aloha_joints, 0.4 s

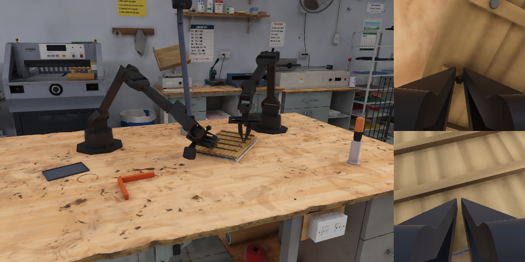R joints 44 37 86 57 59 -108, 330 -5 796, -37 65 -67, 87 50 0, 4. L joints 52 12 110 0 58 -156, 293 174 804, 0 0 -100, -47 -88 0, 6. Camera 1417 -471 1230, -90 33 -29, 34 94 1
[0.907, 0.218, 1.917, -0.003, 1.006, -2.724, 0.09, 0.769, 0.639, 1.497, 0.994, 1.031, -1.877, 0.05]

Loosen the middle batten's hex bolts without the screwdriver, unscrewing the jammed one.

[0.902, 0.217, 1.917, -0.005, 1.009, -2.037, 0.02, 0.769, 0.639, 1.497, 0.995, 1.030, -1.877, 0.05]
